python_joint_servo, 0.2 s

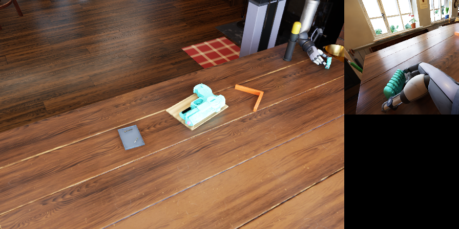R joints 106 5 -14 97 -8 62 88, 603 -243 18, 74 52 -42, 58 -82 0, 58, tips 12 -9 104, 13 87 105, 5 36 63, -8 34 56. Torso joints 698. Base. Camera 1388 -1652 884, -64 38 -67, 50 86 1
arm.servo_j([1.848, 0.080, -0.242, 1.687, -0.148, 1.082, 1.543])
arm.gripper.move(0.058)
arm.move_thumb(0.012, -0.009, 0.104)
arm.move_index(0.013, 0.087, 0.105)
arm.move_middle(0.005, 0.036, 0.063)
arm.move_ring(-0.008, 0.034, 0.056)
torso.move(0.698)
base.move(0.000, 0.000, 0.000)

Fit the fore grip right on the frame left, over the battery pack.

arm.servo_j([1.844, 0.082, -0.242, 1.682, -0.149, 1.081, 1.543])
arm.gripper.move(0.057)
arm.move_thumb(0.012, -0.007, 0.105)
arm.move_index(0.013, 0.086, 0.105)
